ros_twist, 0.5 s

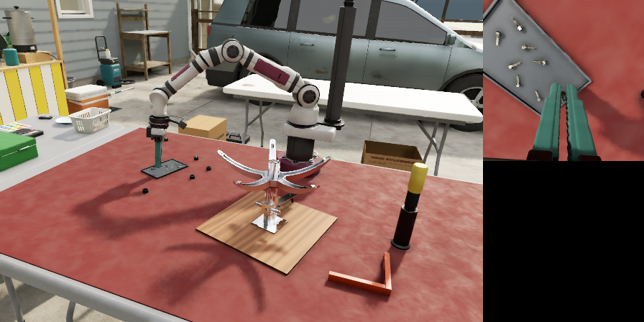R 265 -455 42, 10 -5 -99, 92 39 8, 6. Camera 1217 218 557, -86 -32 -40, -36 93 3

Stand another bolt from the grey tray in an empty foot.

twist: {linear: {x: 0.039, y: 0.028, z: 0.009}, angular: {x: 0.47, y: -0.21, z: -0.49}}
gripper: {position: 0.000}
